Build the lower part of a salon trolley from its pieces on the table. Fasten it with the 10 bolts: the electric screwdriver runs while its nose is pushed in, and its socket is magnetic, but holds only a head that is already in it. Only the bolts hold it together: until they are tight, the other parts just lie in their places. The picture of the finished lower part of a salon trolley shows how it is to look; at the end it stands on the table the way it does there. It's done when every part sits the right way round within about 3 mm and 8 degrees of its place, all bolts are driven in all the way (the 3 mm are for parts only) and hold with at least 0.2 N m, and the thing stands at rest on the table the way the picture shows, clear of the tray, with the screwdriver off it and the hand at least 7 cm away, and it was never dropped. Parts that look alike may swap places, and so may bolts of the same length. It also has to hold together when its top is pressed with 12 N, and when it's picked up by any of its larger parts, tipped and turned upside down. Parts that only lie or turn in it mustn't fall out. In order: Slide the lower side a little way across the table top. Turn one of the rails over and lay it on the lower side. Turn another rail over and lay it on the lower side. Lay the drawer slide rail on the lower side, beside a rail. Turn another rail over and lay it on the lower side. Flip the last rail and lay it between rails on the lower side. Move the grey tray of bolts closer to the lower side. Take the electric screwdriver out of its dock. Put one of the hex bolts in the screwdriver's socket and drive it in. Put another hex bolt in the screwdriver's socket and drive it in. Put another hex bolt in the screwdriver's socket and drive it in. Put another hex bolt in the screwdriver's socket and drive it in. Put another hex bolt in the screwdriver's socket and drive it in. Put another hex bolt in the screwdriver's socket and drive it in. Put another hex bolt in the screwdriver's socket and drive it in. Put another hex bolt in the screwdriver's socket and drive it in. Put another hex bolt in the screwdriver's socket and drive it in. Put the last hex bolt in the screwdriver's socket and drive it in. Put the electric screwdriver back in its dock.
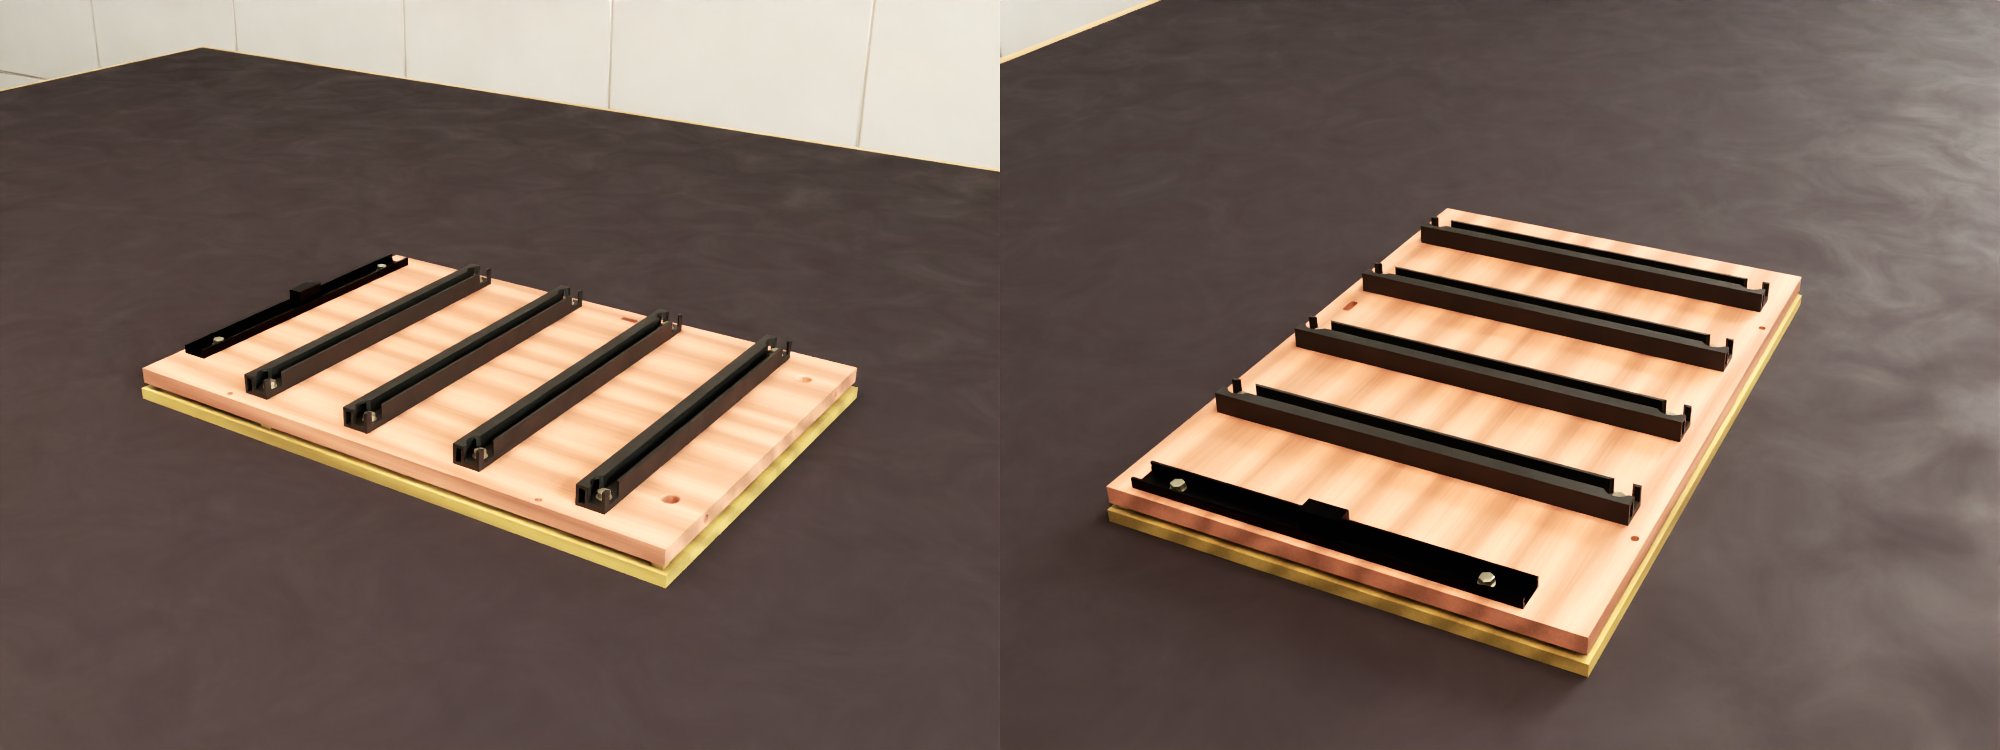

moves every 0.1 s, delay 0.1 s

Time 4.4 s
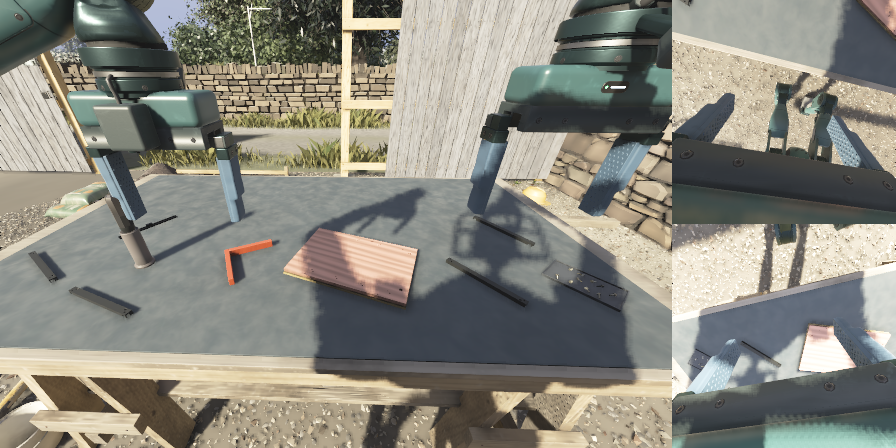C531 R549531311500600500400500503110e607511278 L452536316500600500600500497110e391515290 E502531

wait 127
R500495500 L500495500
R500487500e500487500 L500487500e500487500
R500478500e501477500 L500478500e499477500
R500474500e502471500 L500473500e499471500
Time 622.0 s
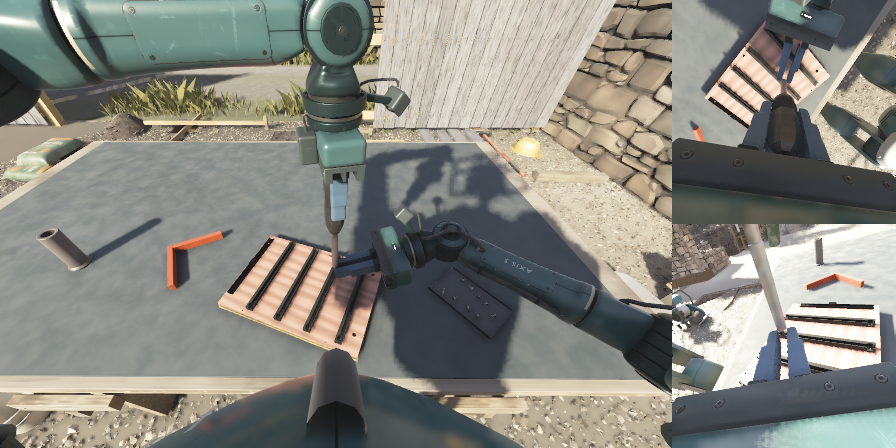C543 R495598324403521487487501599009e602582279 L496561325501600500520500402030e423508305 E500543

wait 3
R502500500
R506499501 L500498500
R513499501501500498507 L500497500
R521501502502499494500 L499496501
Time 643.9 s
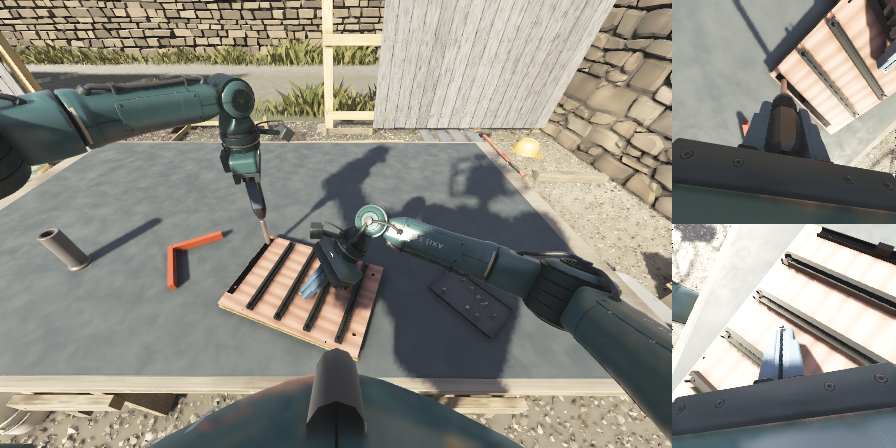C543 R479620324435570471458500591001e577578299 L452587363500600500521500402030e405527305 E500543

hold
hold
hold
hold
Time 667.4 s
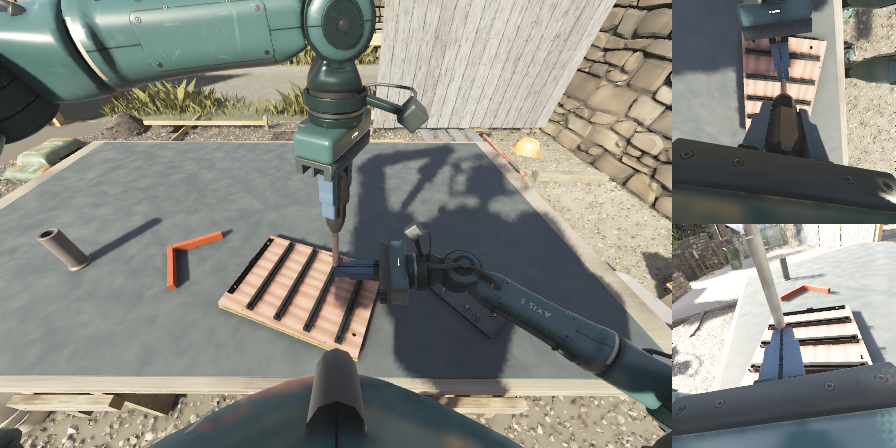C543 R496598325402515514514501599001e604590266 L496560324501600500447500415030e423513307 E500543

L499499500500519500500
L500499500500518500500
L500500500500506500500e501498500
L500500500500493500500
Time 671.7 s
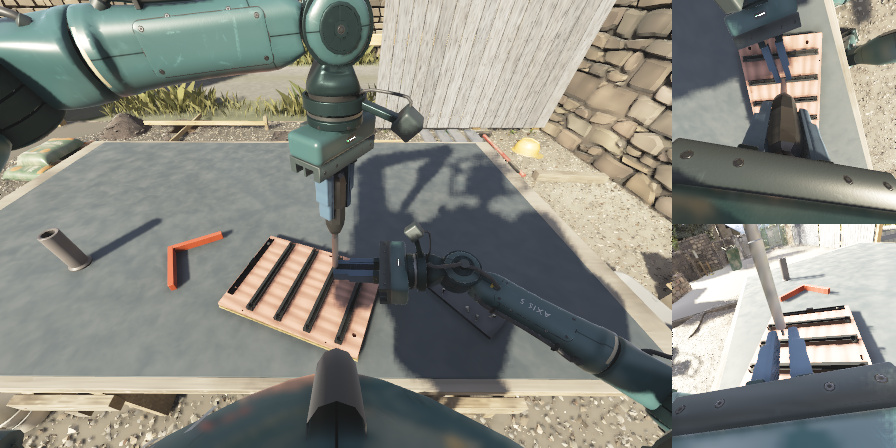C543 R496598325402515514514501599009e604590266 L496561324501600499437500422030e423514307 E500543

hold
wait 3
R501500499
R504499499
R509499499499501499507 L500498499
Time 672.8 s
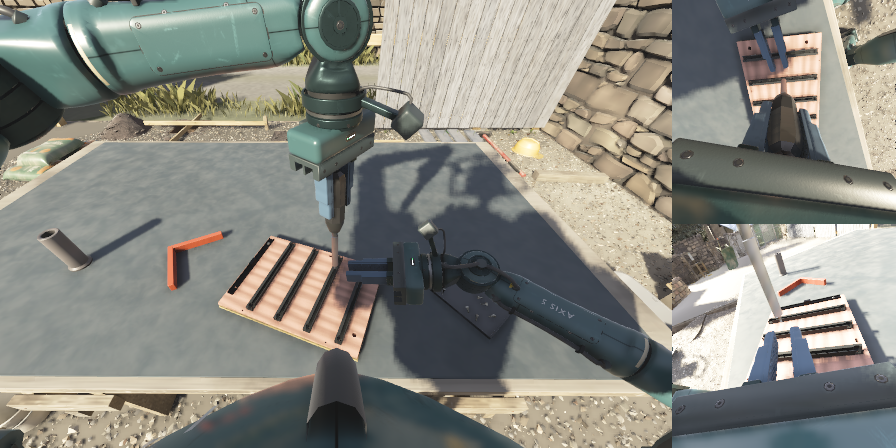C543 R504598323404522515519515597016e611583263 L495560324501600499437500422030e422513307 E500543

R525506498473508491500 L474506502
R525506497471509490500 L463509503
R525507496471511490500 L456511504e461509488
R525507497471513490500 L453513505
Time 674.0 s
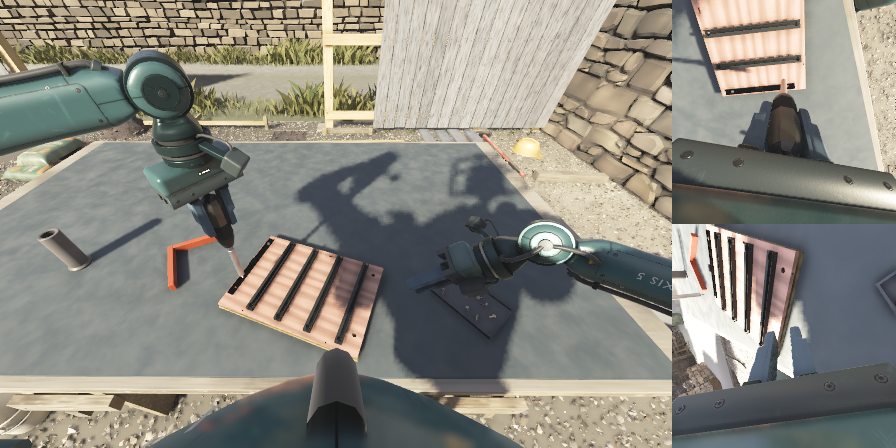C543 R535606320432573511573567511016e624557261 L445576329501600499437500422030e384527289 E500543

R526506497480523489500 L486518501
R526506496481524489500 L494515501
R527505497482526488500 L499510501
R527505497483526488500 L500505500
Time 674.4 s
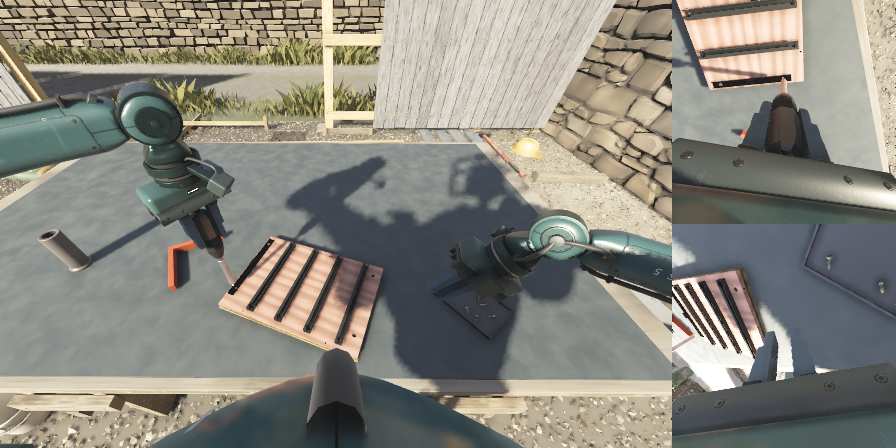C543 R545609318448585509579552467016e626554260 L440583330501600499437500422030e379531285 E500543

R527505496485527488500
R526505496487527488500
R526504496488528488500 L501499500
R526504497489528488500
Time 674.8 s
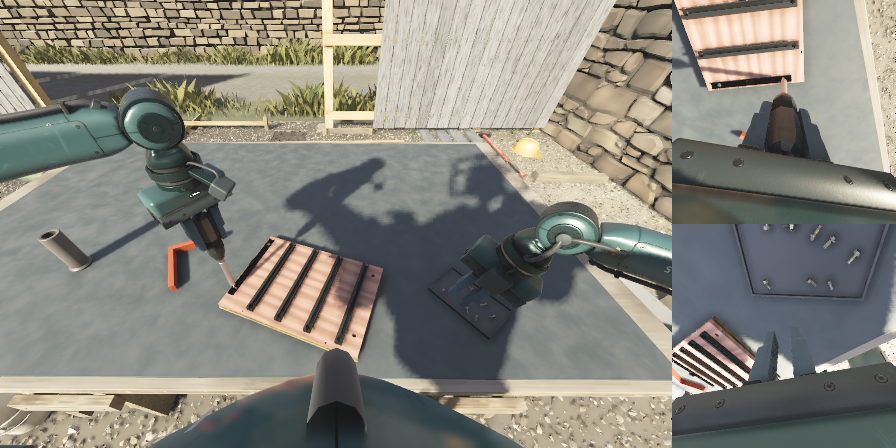C543 R557611317467594506566528430016e626552259 L440584330501600499437500422030e379531285 E500543

R527504497490528487500
R528504497492529487500
R526505497494528487500
R524507496495526488500
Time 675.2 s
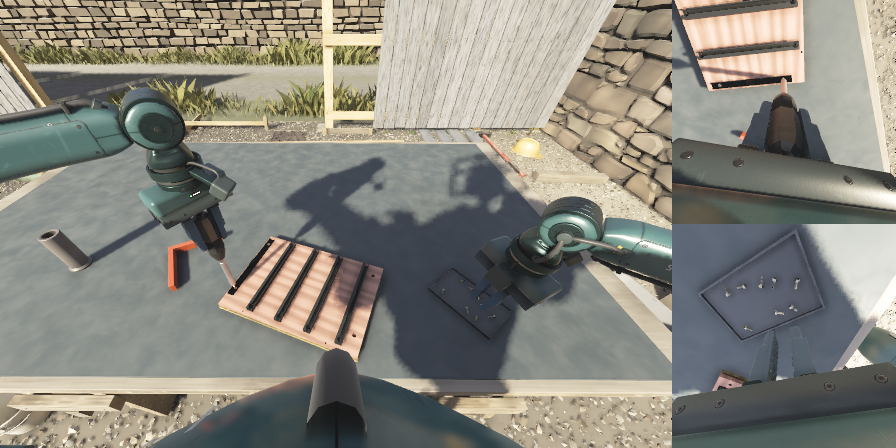C543 R568612315486599503534508406016e626551259 L440584330501600499437500422030e379531285 E500543

R519510497496521490500
R513513497497515493500
R507512498498508496500
R503510499
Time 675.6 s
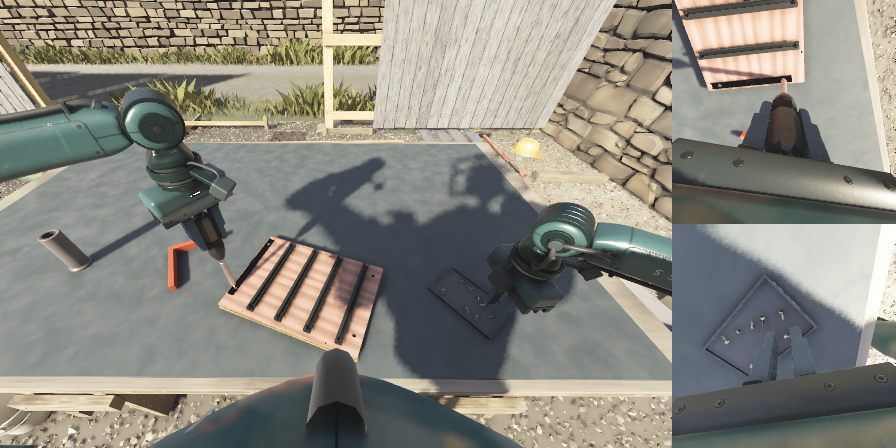C543 R575617314500600499508500400016e626552260 L440584330501600499437500422030e379531285 E500543

R501506500
hold
hold
hold
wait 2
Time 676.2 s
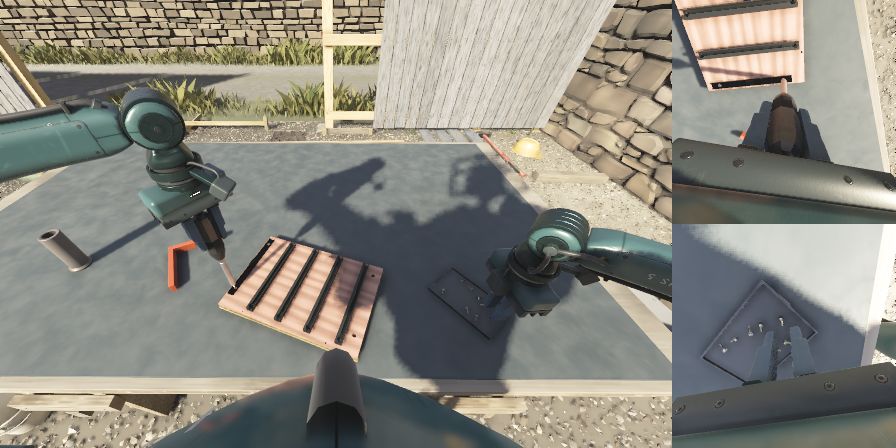C543 R575619314500600499507499400016e626553260 L440584330501600499437500422030e379531285 E500543

hold
hold
hold
hold
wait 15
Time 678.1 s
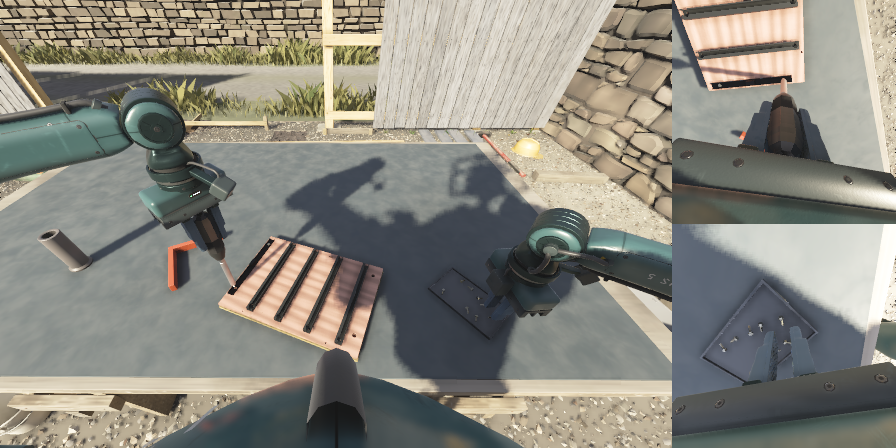C543 R575619314500600499508499400016e626553260 L440584330501600499437500422030e379531285 E500543

hold
hold
hold
hold
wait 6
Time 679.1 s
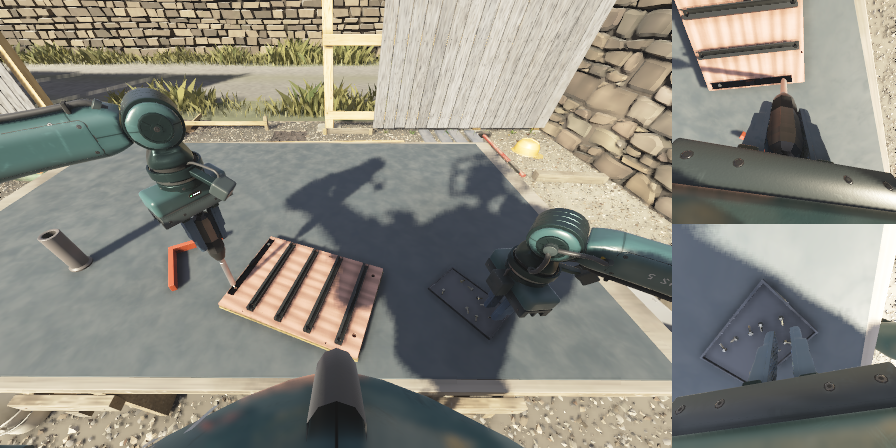C543 R575619314500600499508499400016e626553260 L440584330501600499437500422030e379531285 E500543

hold
hold
hold
hold
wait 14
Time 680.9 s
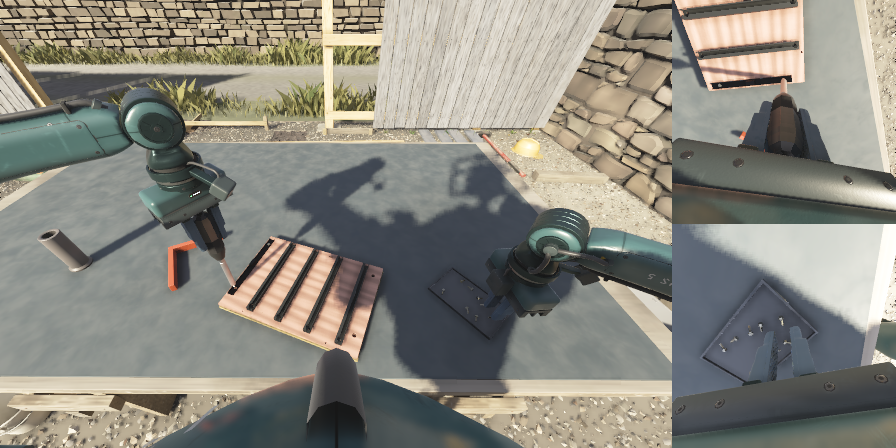C543 R575619314500600499508499400016e626553260 L440584330501600499437500422030e379531285 E500543

hold
hold
hold
hold
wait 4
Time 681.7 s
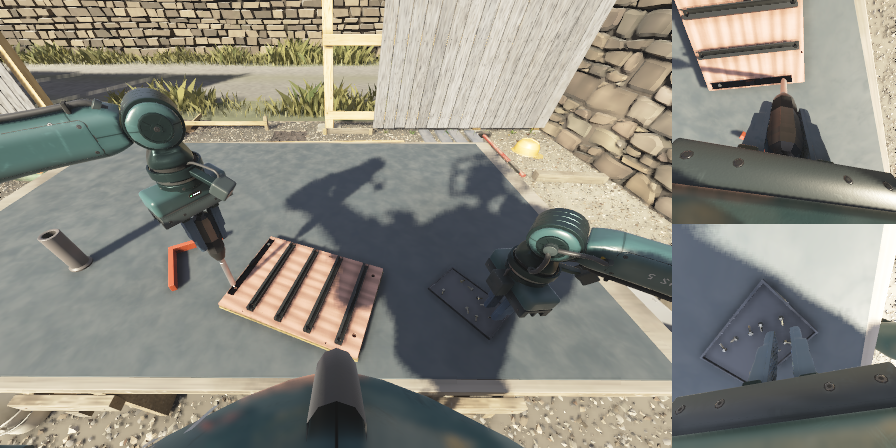C543 R575619314500600499508499400016e626553260 L440584330501600499437500422030e379531285 E500543

hold
hold
hold
hold
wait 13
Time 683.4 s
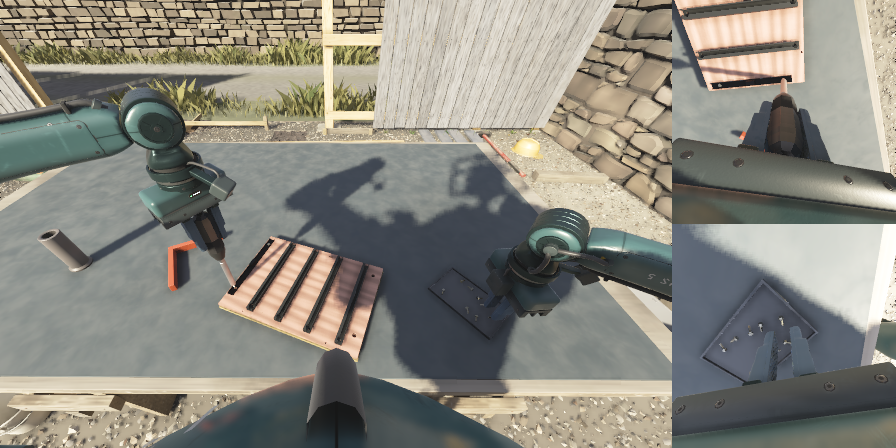C543 R575619314500600499508499400016e626553260 L440584330501600499437500422030e379531285 E500543

hold
hold
hold
hold
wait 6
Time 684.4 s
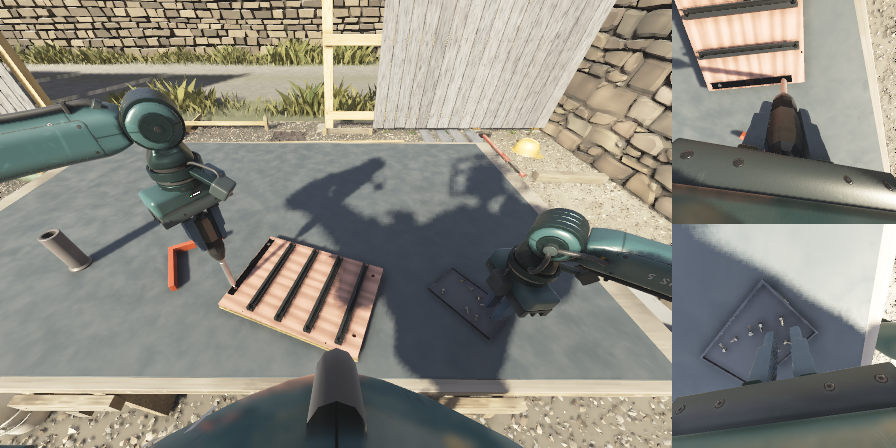C543 R575619314500600499508499400016e626553260 L440584330501600499437500422030e379531285 E500543

hold
hold
hold
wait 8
R500501500500500500493
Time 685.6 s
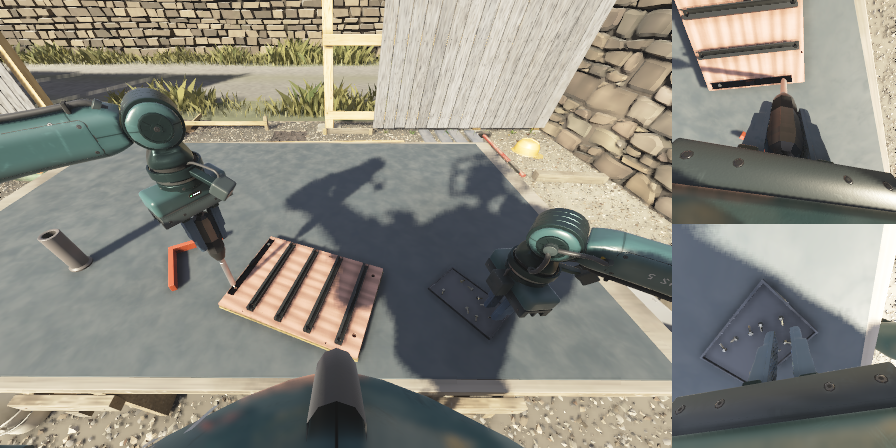C543 R575619314500600499508499400016e626553260 L440584330501600499437500422030e379531285 E500543

R500505500500501500500 L500500500
R500510500 L500501500
R500512500 L500503500
R500511500 L500504500
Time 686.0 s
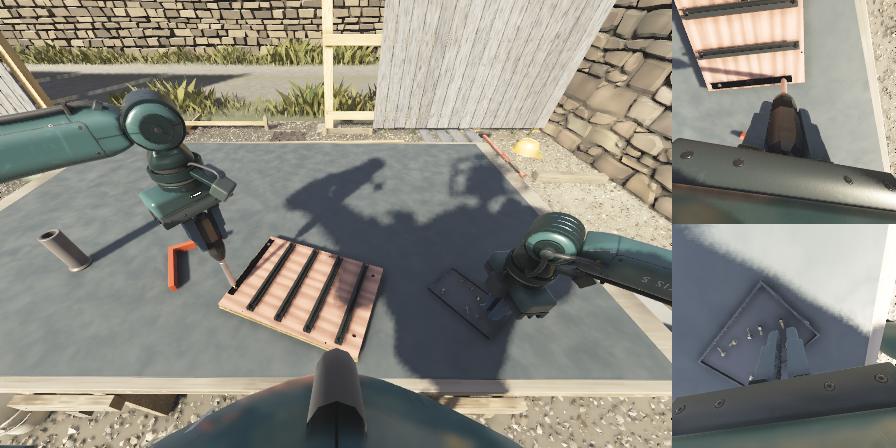C543 R575622314500600499507499400008e625554260 L440585330501600499437500422030e379531285 E500543

R500509500 L500503499
R500507500 L501502499
R500505500
R500504500
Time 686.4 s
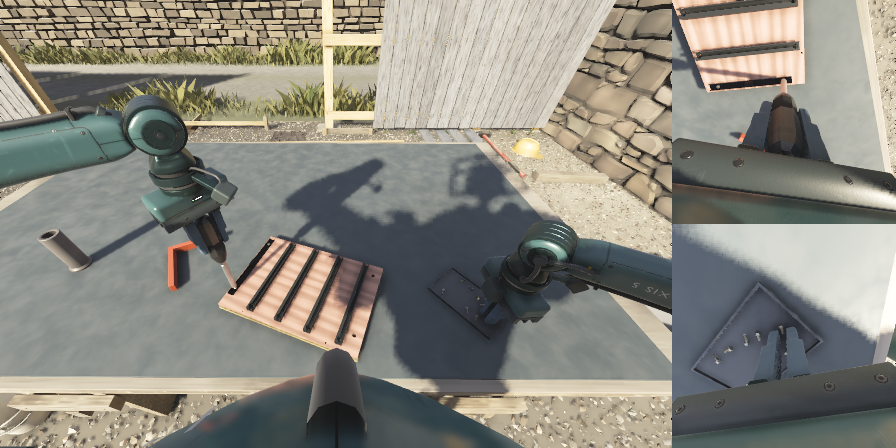C543 R575625314500600499507499400008e625555261 L440586330501600499437500422030e379532285 E500543

hold
hold
R500500500500500500492
hold
hold
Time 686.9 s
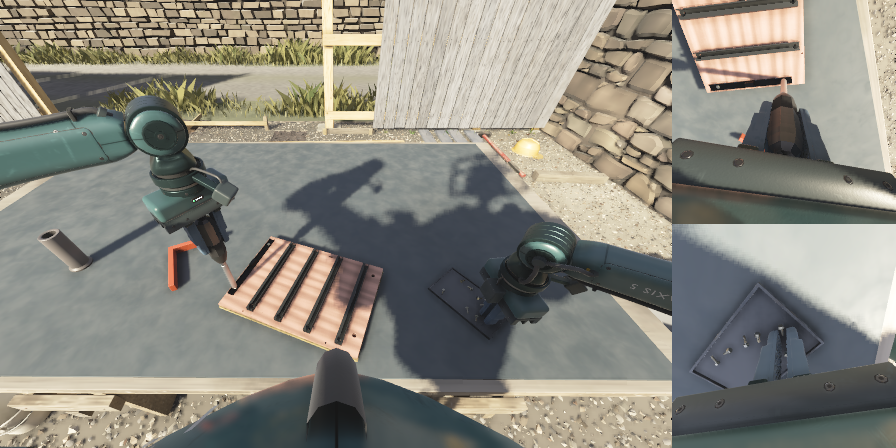C543 R575626314500600499507499400002e625555261 L440586330501600499437500422030e379532285 E500543

hold
hold
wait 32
R500499500
R500496500 L499499501
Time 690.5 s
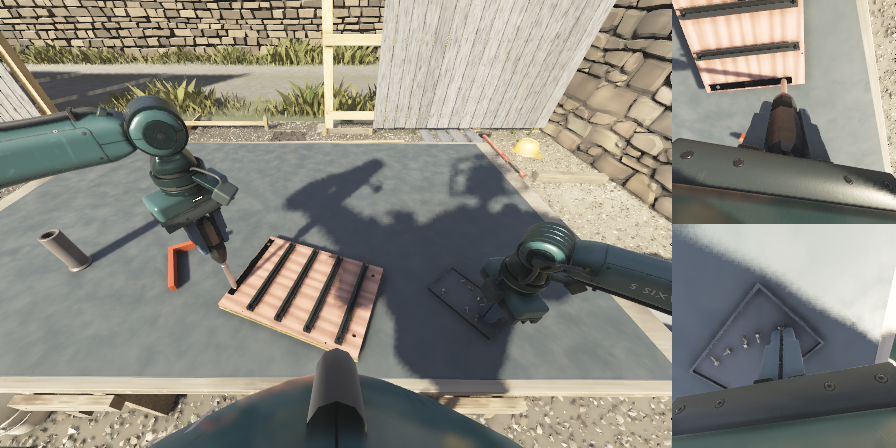C543 R575626314500600499507499400001e625555261 L440586330501600499437500422030e379532285 E500543

R499492500500499501500 L499500501
R497486500500497501500
R493483501500493502500 L500501500
R486485502500486503500 L500502500
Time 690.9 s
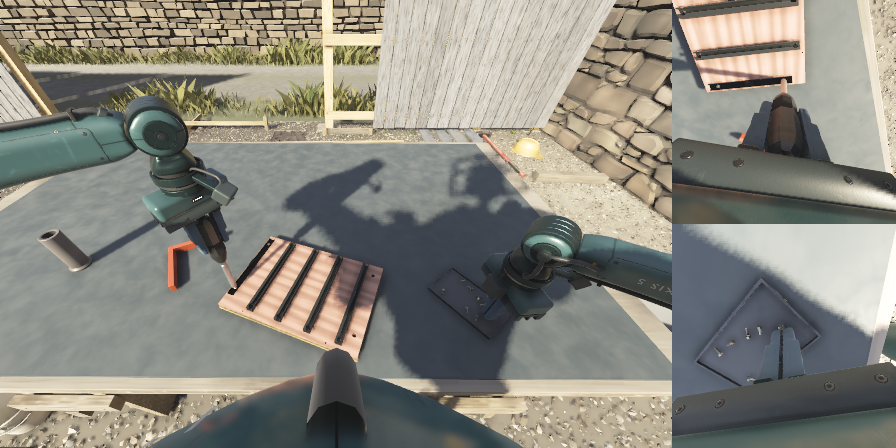C543 R574621314499600499510499400001e625554260 L440587330501600499437500422030e379532285 E500543

R479488502499479505500e497499512 L500504500
R474493502499473506500 L500503500e500500500
R471497503499470507500 L500504500
R470499503500469507500
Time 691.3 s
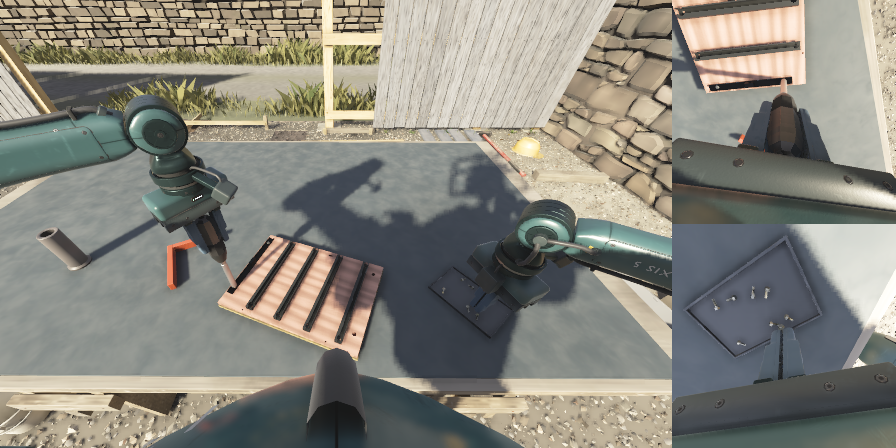C543 R565616315492600497541501409001e624553265 L440587330501600499437500422030e379533285 E500543

R469500503500468508500
R469498504502468509500
R469498504503468509500 L499503500
R469498503503469509500
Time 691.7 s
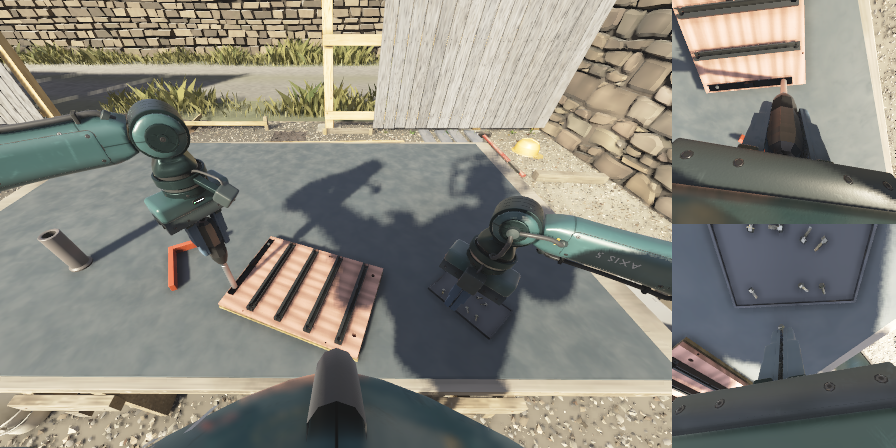C543 R553617317483598493577509437001e620556272 L440588330501600499437500422030e379532286 E500543

R469498503503469509500
R468498503504469510500
R469499503506469510500
R469499503506469510500 L500503500
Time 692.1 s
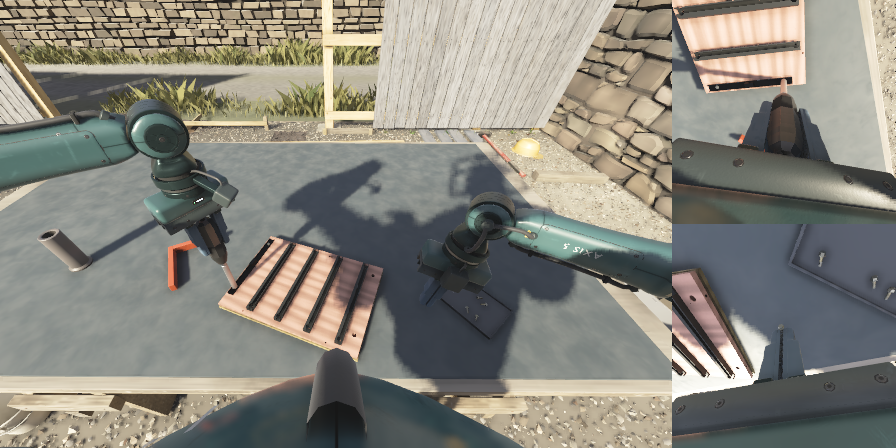C543 R538616318473596488595525482001e613560280 L440588330501600499437500422030e379532285 E500543

R470498503506470511500
R470498503507470511500 L500504500
R470498503508470511500
R469498503509471512500
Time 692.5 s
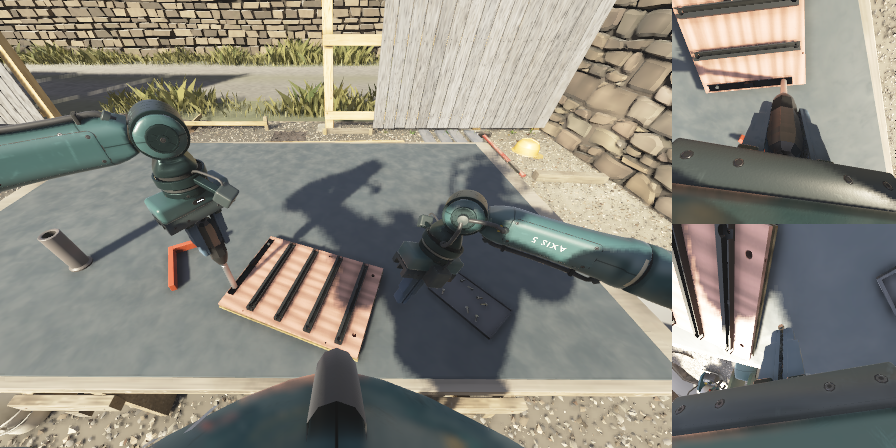C543 R527615319465593484590537521001e609563285 L440588330501600499437500422030e379532286 E500543

R469498503510471513500
R470498503511472513500
R470497504511472512500
R469498504511472512500
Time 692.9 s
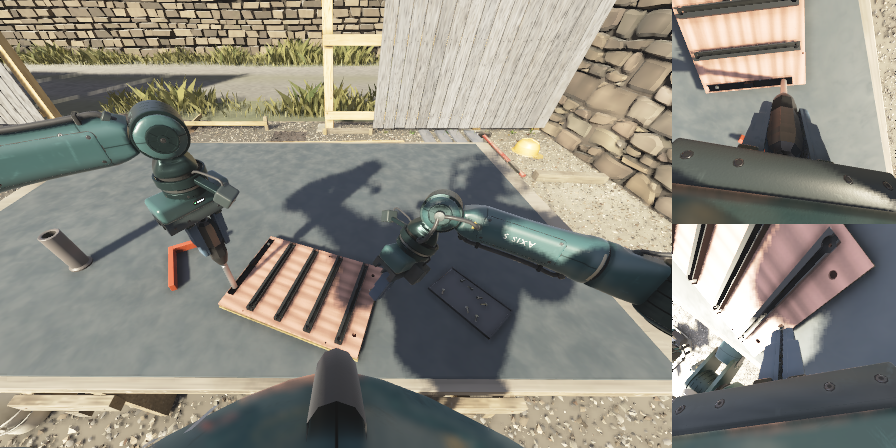C543 R514614320456588481565546561001e602567289 L440588330501600499437500422030e379532286 E500543

R469498504512472513500
R469498503513473514500
R470497503514474514500
R470497503514474514500 L499504500
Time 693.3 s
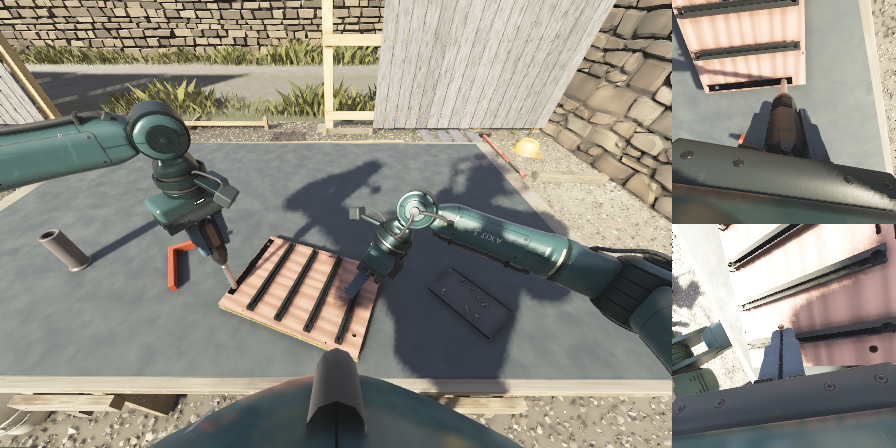C543 R500613322447582477522539589001e592572295 L440588330501600499437500422030e379532286 E500543

R470498504515474514500
R470498504515475515500
R471498503515476515500 L500503500
R472500502515477514500
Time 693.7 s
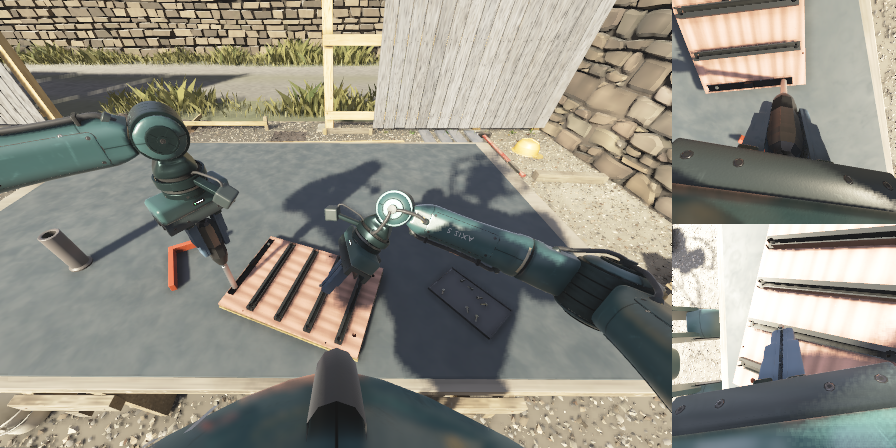C543 R487612323440575473481519596001e583575298 L440588330501600499437500422030e379533286 E500543

R476504502513481512500
R482510502510486509500
R489515501506492506500 L499504500
R495518501503496503500
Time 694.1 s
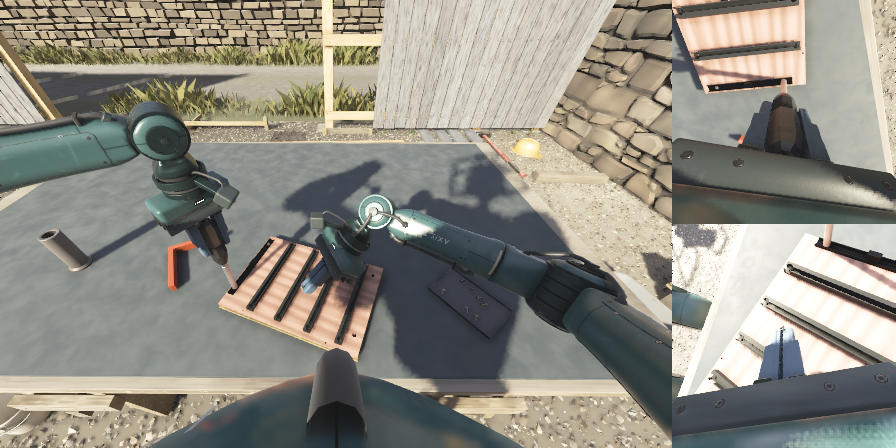C543 R480615324436571471460502592001e578578298 L440588330501600499437500422030e379532286 E500543

R499517501
R500513500
R500509500
R500505500500500499500 L500504500
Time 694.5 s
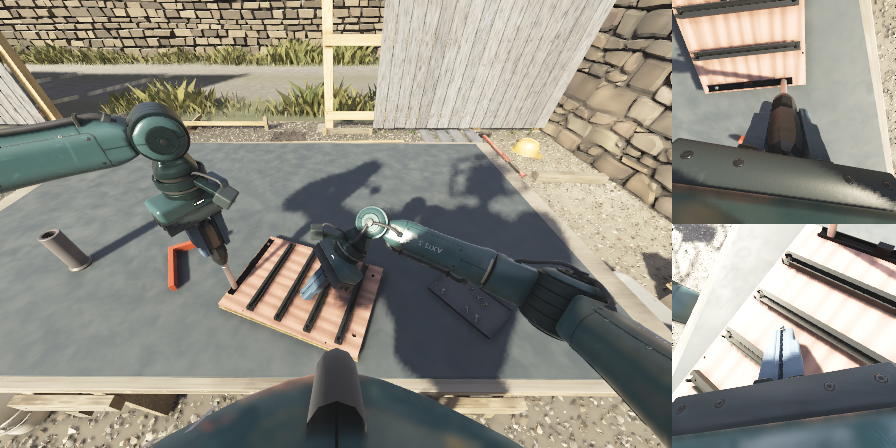C543 R479620324435570471458500591001e576581297 L440588330501600499437500422030e379533286 E500543

hold
hold
hold
hold
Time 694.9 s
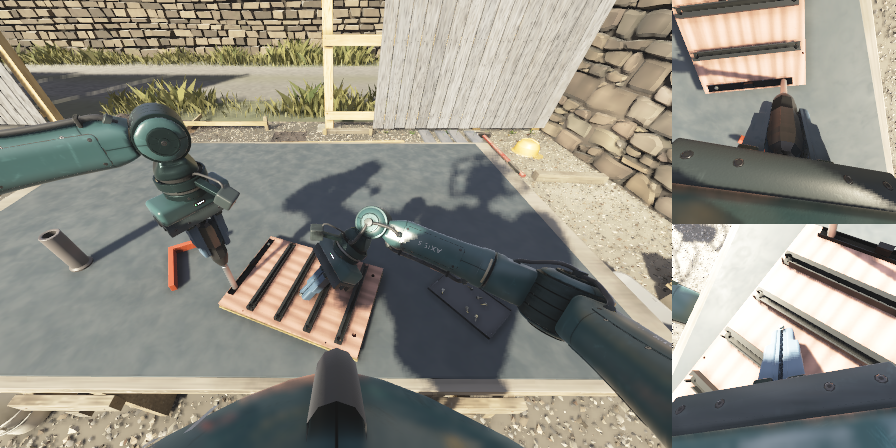C543 R479620324435570470458500591001e576581297 L440589330501600499437500422030e379533286 E500543

hold
hold
hold
hold
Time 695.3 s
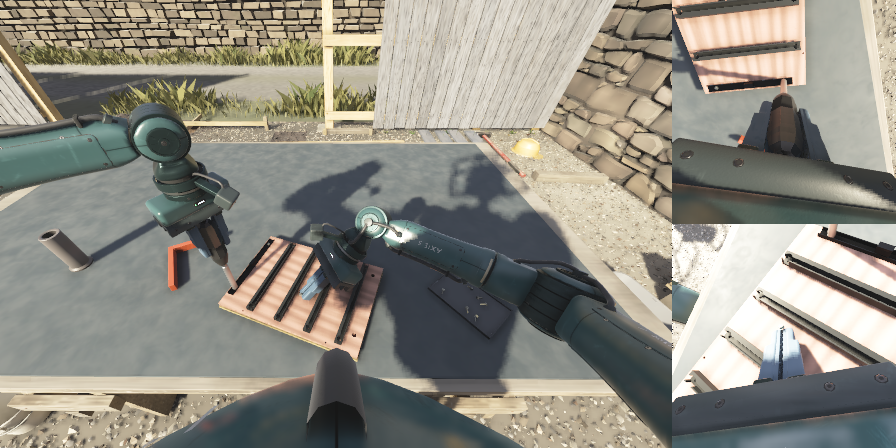C543 R479620324435570470458500591001e576581297 L440589330501600499437500422030e379533286 E500543

L499504500
hold
hold
L500504501
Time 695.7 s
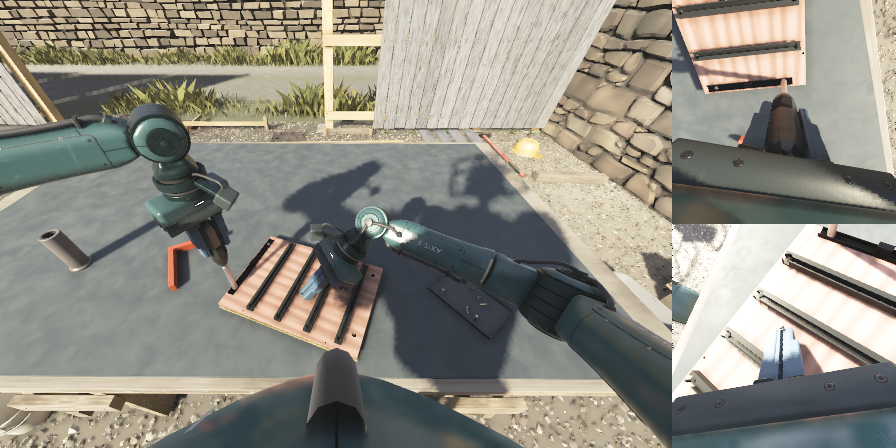C543 R479620324435570470458500591001e576581297 L440589330501600499437500422030e379533286 E500543

hold
hold
hold
hold
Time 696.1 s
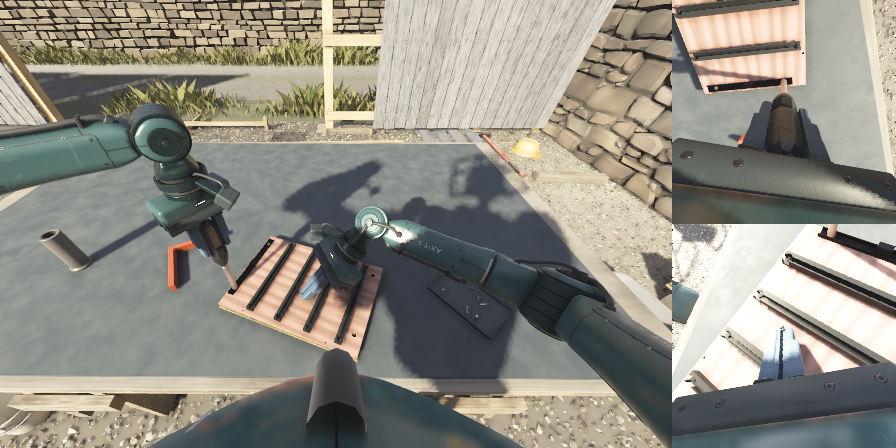C543 R479620324435570470458500591001e576581297 L440589330501600499437500422030e379533286 E500543

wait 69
L500502500
L500499500
L499493500
L501486500
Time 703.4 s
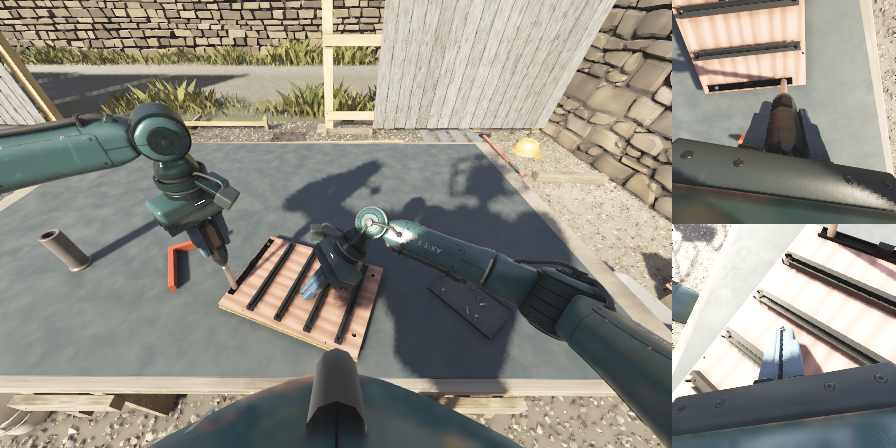C543 R479620324435570470458500591001e576581297 L440588330500600499437500422030e379533286 E500543

L508475499
L517471498
R500501500 L527471497e516483514
R501496500500501500500 L536473496
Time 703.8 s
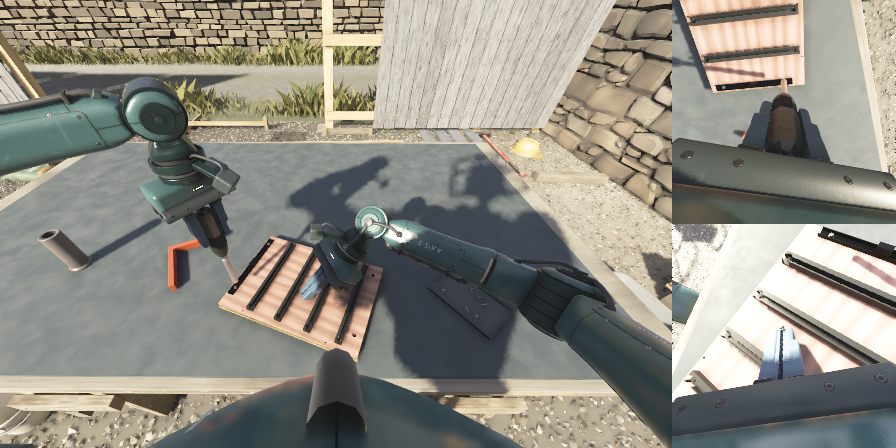C543 R479620324435570470458500591001e576581297 L444578330501600499437500422030e383528289 E500543

R503487500499502503500 L544475496
R507479500498503507500 L548476495
R513476499496506513500 L548477495e536482521
R517475499494509518500 L547476495
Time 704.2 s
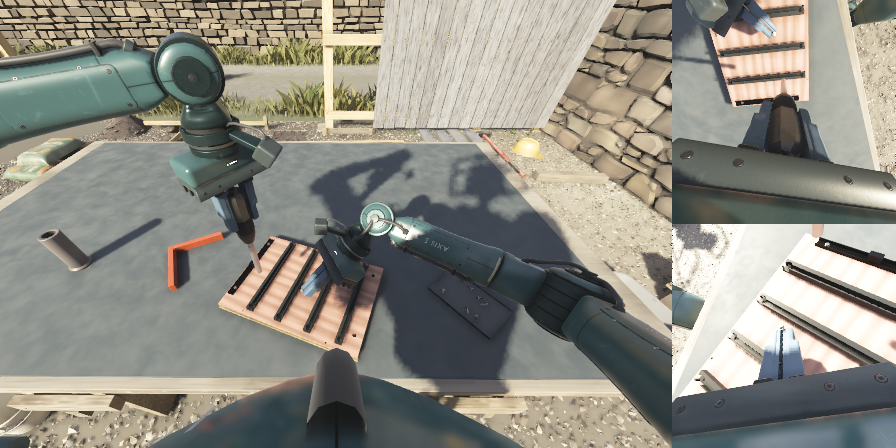C543 R481614324430566471461499592001e582582294 L463568327500600499437500422030e396521298 E500543

R521474500493511523500 L548476495
R523473501493512526500 L547477494
R524476501493512525500 L545479495e540483511
R521480501494510521500 L542482495
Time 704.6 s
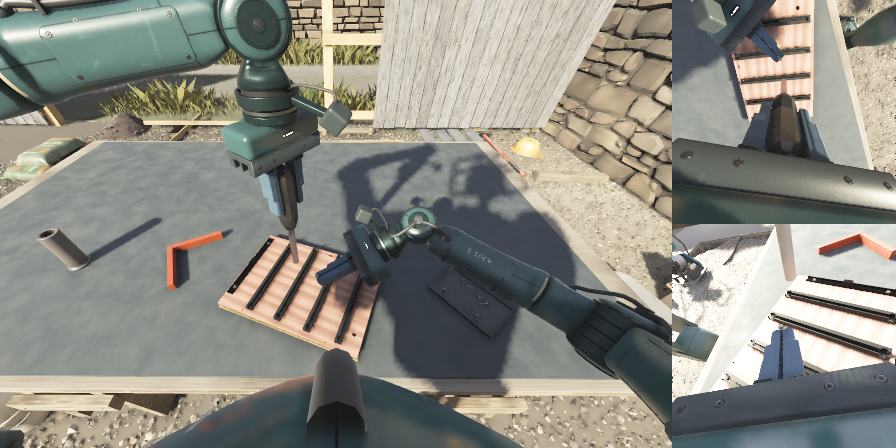C543 R490603324409537480478498597001e594588280 L482558325500600499437500422030e413513304 E500543

R515486501495507515500 L534489497500500500500
R509492501497504510500 L525497498
L513505499
R501500500 L506509500
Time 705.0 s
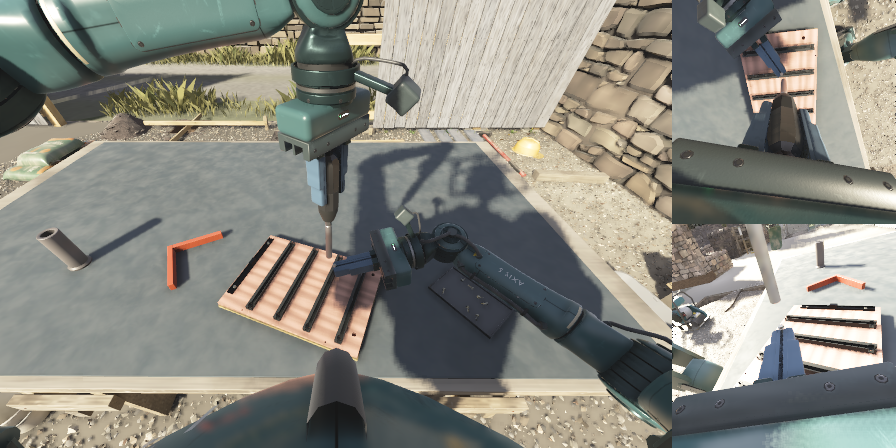C543 R496598324402517487487500599001e597591274 L495554324500600499437499422030e423511306 E500543

L501509500
L500506500
hold
R500499500
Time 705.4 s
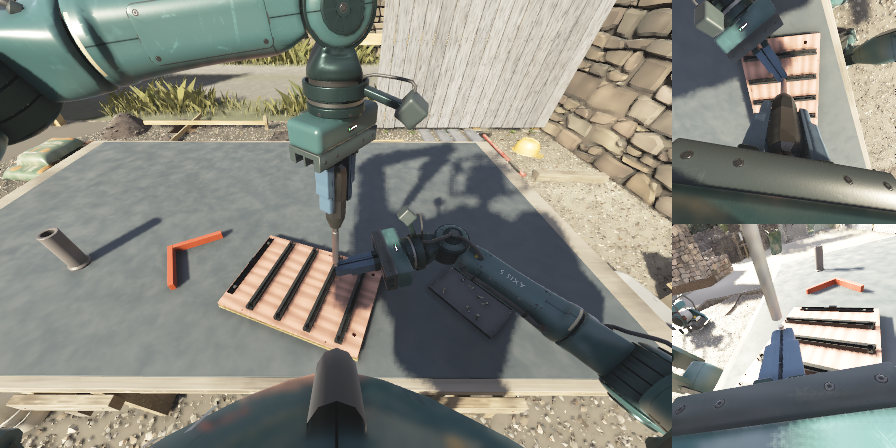C543 R496598324402517487487500599001e597591274 L496558324500600499437500422030e423513307 E500543

hold
hold
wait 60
L501501500
L501502501
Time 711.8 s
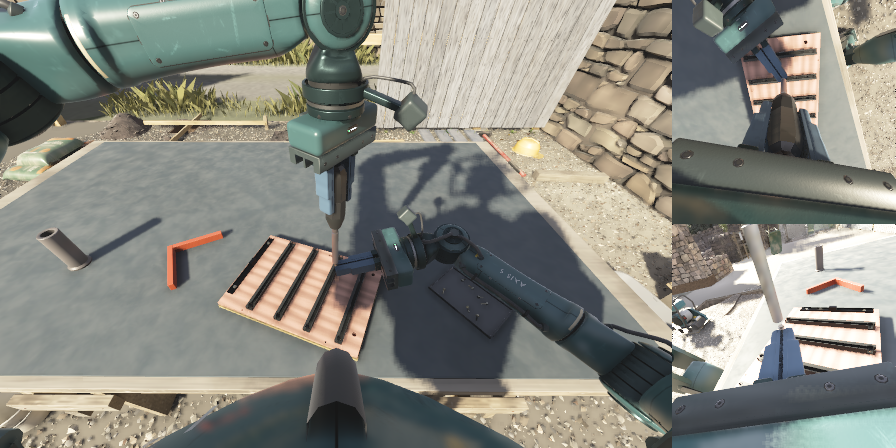C543 R496597325402517487487500599001e597591274 L496558324500600499437500422030e423513307 E500543

L501503501
L500503500500502500500
L500503500500508500500e499500500
L500502500500513500500
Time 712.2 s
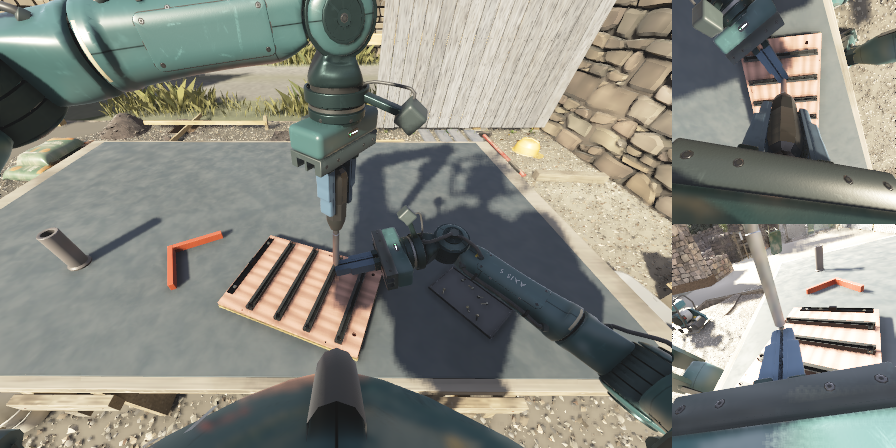C543 R496597324402517487487500599001e597591274 L496559324500600499436500423030e423513307 E500543

R500500500 L500501500500516500500
L500501499500514500500
L500500500500501500500
L500499500500488500500
